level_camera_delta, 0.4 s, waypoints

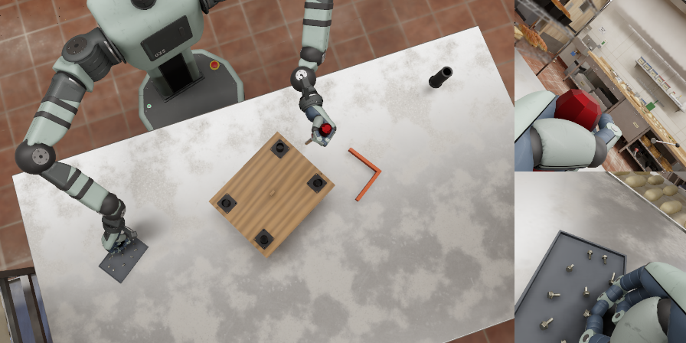R -446 1412 -36, 32 91 -26, -79 11 -60, 0, tips 15 33 90, 16 44 91, 5 37 56, -8 35 50. L 151 1060 224, -36 -12 -93, -93 -9 37, 0, tips 30 -53 87, 16 -29 61, 5 -28 60, -7 -25 56. Base. Camera 1418, 0 99 15, 100 0 0

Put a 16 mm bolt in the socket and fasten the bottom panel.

R526456510498492495500t500502499i500497498m500500501r500500500 L423532419499500549500t498490493i501492483m500491487r500490485
